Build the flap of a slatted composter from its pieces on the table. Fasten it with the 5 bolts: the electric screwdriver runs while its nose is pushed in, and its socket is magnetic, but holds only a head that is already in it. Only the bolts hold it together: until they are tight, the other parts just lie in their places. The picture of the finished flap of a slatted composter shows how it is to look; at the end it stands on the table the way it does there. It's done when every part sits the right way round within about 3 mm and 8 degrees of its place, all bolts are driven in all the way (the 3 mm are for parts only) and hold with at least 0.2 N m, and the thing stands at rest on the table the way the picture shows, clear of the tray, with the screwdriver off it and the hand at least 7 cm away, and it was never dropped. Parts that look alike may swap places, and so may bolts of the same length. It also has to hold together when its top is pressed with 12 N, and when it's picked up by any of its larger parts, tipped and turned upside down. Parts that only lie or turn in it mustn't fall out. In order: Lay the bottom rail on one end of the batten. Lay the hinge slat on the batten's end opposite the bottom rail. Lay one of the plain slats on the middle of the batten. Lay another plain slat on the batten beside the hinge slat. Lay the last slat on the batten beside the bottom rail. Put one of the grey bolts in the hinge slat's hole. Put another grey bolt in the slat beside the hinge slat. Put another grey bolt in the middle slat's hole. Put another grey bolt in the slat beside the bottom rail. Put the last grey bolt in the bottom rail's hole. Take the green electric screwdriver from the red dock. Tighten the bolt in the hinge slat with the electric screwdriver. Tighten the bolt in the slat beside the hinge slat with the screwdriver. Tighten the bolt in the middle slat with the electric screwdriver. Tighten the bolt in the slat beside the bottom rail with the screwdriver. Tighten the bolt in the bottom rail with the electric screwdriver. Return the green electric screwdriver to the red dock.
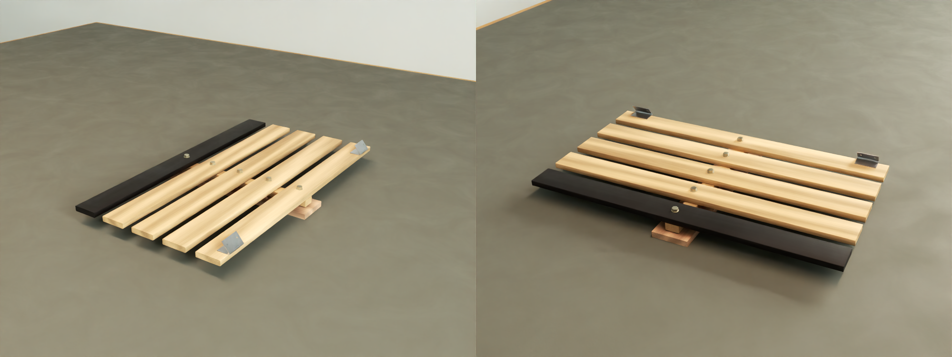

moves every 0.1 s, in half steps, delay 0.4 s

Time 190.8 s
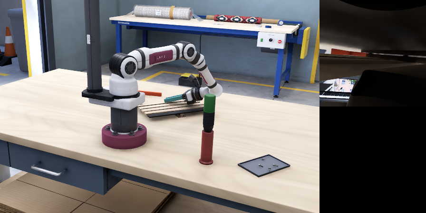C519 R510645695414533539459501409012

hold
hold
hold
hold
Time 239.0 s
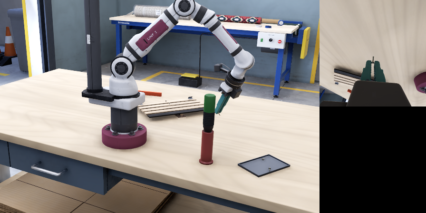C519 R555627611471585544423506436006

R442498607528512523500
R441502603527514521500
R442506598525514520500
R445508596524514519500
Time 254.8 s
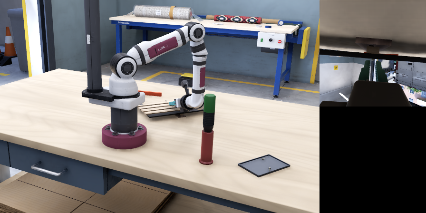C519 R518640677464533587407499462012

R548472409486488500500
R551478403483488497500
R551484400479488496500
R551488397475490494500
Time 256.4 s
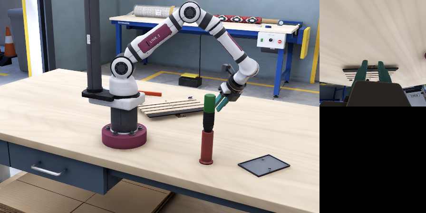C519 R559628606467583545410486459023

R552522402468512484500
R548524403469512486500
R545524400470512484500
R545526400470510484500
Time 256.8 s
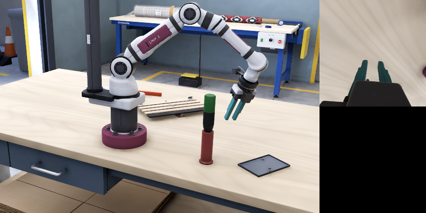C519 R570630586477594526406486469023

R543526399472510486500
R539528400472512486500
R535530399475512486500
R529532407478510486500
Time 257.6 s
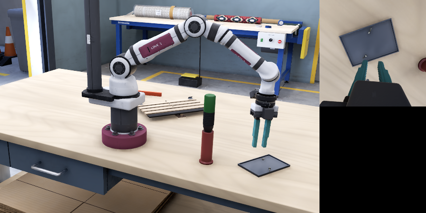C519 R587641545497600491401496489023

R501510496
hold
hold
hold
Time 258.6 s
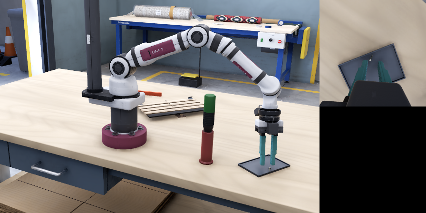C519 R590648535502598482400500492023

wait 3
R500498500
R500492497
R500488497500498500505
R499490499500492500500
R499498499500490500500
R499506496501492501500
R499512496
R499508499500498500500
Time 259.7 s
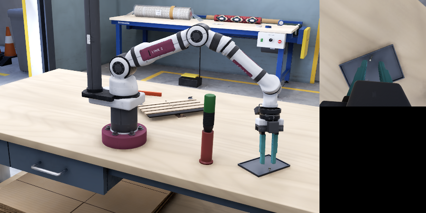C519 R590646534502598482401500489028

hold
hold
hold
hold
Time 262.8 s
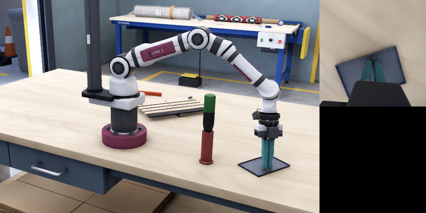C519 R589651534502598483401500486006

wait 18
R500492500
R500480503
R498464518503498500500
R495454538507494499500
R487452566513492499500
R476456590517488497500
R468462601521486499500
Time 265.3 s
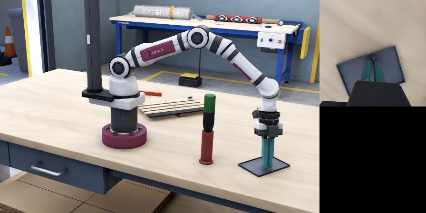C519 R589649535503598483401500486006

R461466603523484500500
R459470601524484502500
R459476604525482503500
R456482604528482503500
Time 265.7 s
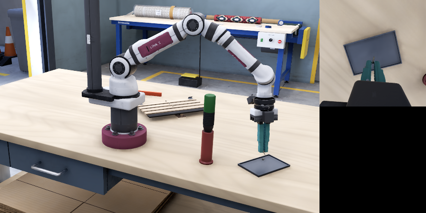C519 R586639549506599491402504479006

R451486604528480503500
R447488603528480506500
R442488601530478507500
R440486601530478510500
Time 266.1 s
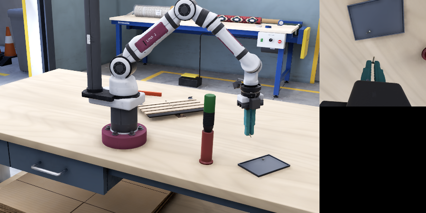C519 R578633571506600508406508468006

R435484603531476512500
R438484600531476514500
R444486591531476517500
R447488583530476519500
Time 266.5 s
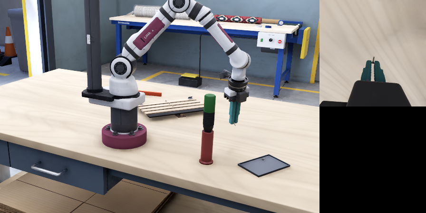C519 R567631591500596527411513457006

R447490580528476520500
R448492579527474521500
R448492579525474523500
R450494577524476524500
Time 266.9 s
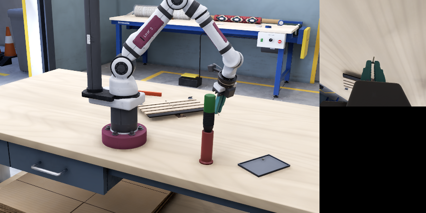C519 R555628611485588544418514445006

R451498576522476526500
R455502574520476526500
R457506576518476527500
R455510577517476526500
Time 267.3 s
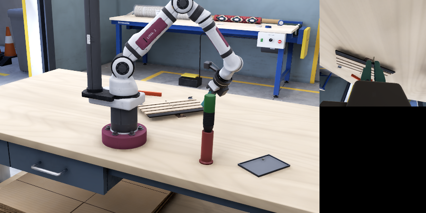C519 R544626627464576554427513433006

R453512577515474527500
R452514580514476528500
R454520584511476528500
R455530580508478526500
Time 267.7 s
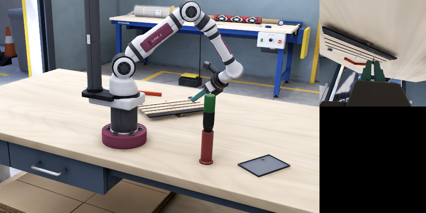C519 R535627643441560554438509422006

R458540572507480524500
R470544549504488518500
R483542528503494509500
R494534514
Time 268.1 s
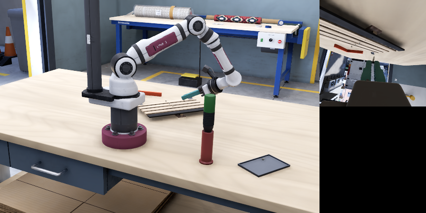C519 R526630659422543545452505412006

R500526506500500500500
R501516501
R503508500
hold
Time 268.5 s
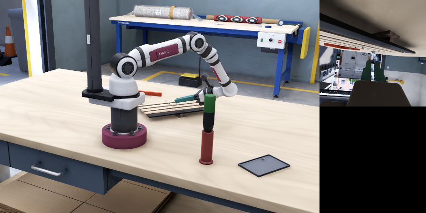C519 R520639668414533539460502408006

hold
hold
hold
hold
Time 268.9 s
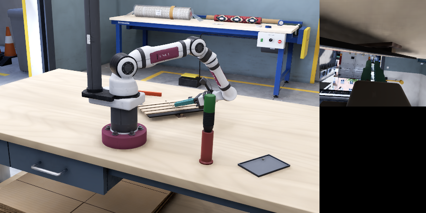C519 R521642669414533539460502409006

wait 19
R500500500503500500500
R500500500507498499500
R500500500510496496500
R499502499513494493500
R499502499511496494500
R500502500509498497500
R501500501504498499500
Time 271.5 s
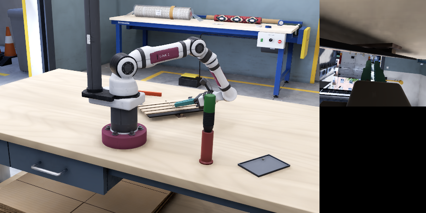C519 R521642669414532539460505408006

hold
hold
hold
hold
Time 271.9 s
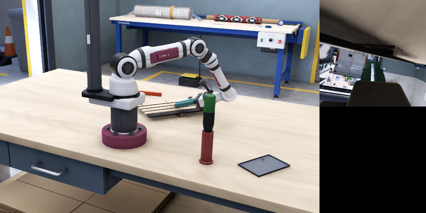C519 R521642669414532539463513408006

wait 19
R499502499
R499504499
hold
R501502501
R501502501
R500504500
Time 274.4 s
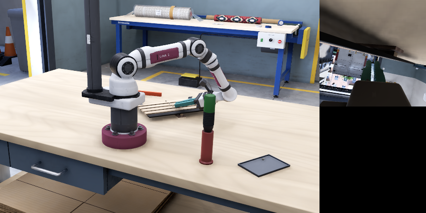C519 R521642669414532539464514408006

R500504500
R500504500
hold
hold
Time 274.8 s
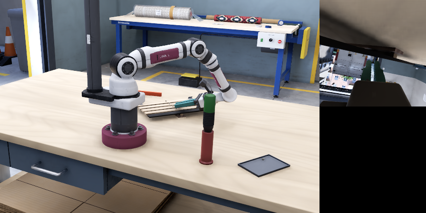C519 R521643669414532539464514408006

hold
hold
hold
hold
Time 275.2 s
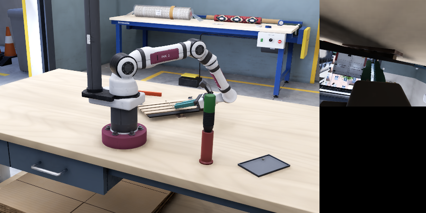C519 R521643669414532539464514408006

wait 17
R500502500
R500504500
R500504500
hold
R500502500
R500502500500500500515
R500502500500500500506
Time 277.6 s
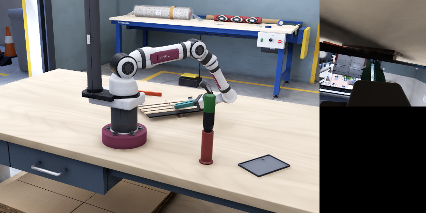C519 R521644669414532539464514408006

hold
hold
hold
hold
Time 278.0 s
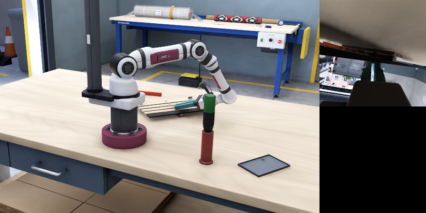C519 R521644669414532539464514408012

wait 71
R500494500
R500484500
R503472494503500497500
R509460483507498493500
R517456472513498487500
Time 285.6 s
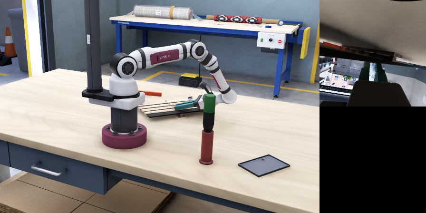C519 R521644669414532539464514408012

R526460461519496479500
R530468454523494475500
R533474448523492472500
R533480448523490472500
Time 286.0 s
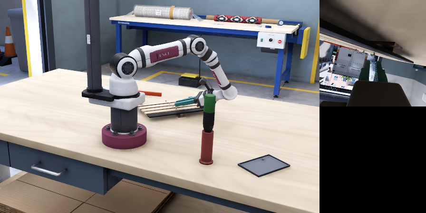C519 R522638666415534540465518408012

R533484448523490469500
R533490448522488468500
R532492447520488469500
R533494445519488470526
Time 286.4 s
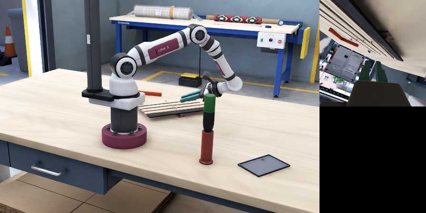C519 R528631657421543543473538412012

R535496447517488469500
R537496447517486466500
R540496447516484468500
R540496447514484469500
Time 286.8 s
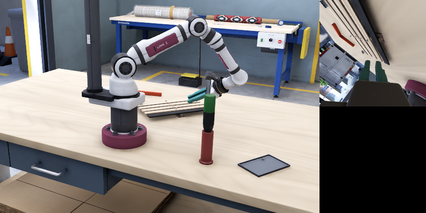C519 R535629646428553545490556418012

R539498448513484468500
R536500448512484466500
R537502447512484466500
R540502447510482468500
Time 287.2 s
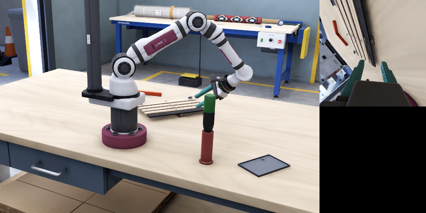C519 R543628634437563546512566426038

R542502445507482468500
R543504444506480466500
R546504441505480468500
R547506440505480468500
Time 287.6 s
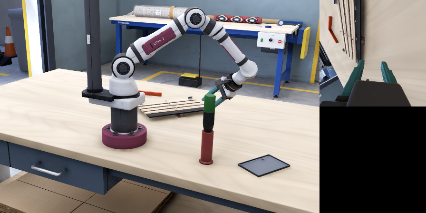C519 R550628623448572546535567435038

R547506437502480467500
R549508433499478467500
R549506427499476467500
R550510423497476469500
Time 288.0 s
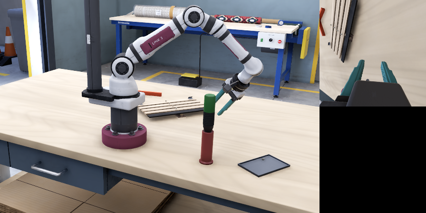C519 R560629611460581543559559445038

R552514419496476470500
R553518414493476470500
R555522407493474470500
R553524403492474472500
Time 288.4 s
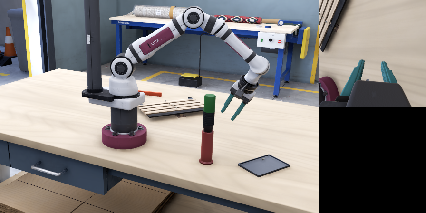C519 R569630596473588539579544457038

R552528402489476474500
R549530402488476476500
R548534400486476477500
R542540409487478479500
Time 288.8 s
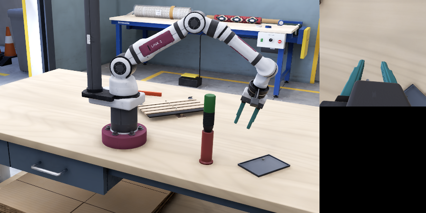C519 R580634578485594532593525471038

R532546421489482483500
R522544442490488487500
R513536468
R506522486
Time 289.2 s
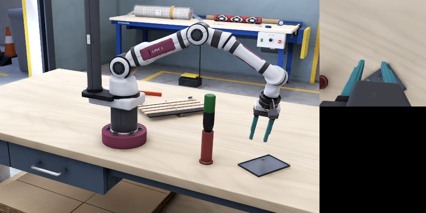C519 R590640557495597523599508487038

R503510497499500499500
hold
hold
hold
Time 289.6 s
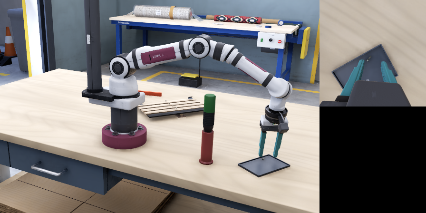C519 R594648547500598518600501495038

hold
hold
hold
hold
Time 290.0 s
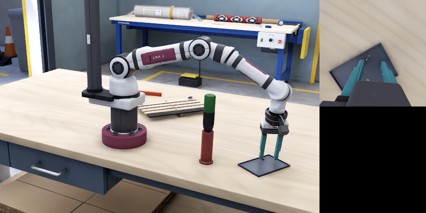C519 R594649547501598518600500495038

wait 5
R499502501
R499506501500498500500
R499510501500496500500
R500510500
R499508501
R499506501
R499504501
R499502501
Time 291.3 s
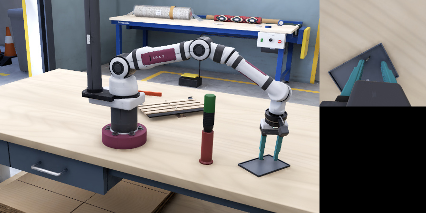C519 R594650547500598518600500496038

R499502501
hold
hold
R499502501500500500462
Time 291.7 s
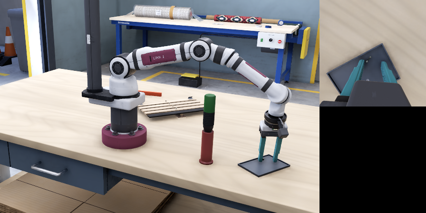C519 R594651548501598518600500496038

hold
hold
R500502500
hold
hold
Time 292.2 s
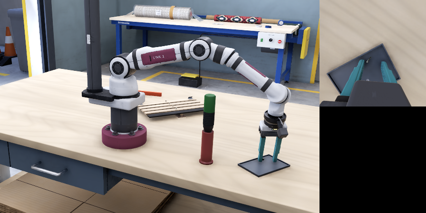C519 R593651548501598517600500496035

hold
hold
hold
hold
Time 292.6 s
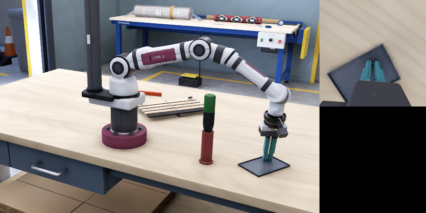C519 R593651548501598518600500496006

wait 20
R500498500
R500488500
R499474507499498501500
R493460521494496503500
R484452547490494504500
R472450572486490506500
R465456587482488510500
R461464594479486510500
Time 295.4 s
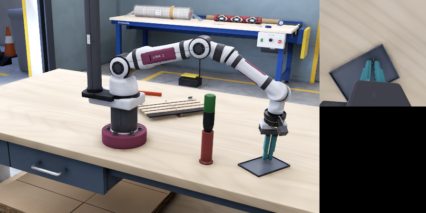C519 R593648549500599517600500497006

R457470596477486508500
R451474596477484508500
R448476596476484507500
R450478594474484505500
